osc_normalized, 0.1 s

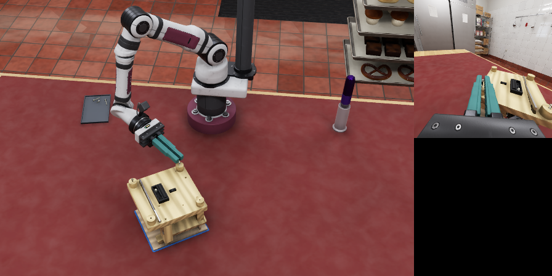R 356 -54 166, 60 78 -15, 79 -61 -1, 6. Camera 1340 169 1224, -71 -10 -70, -13 99 -1

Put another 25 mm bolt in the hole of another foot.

[0.000, 0.000, -0.021, 0.000, 0.000, 0.000, 0.87]
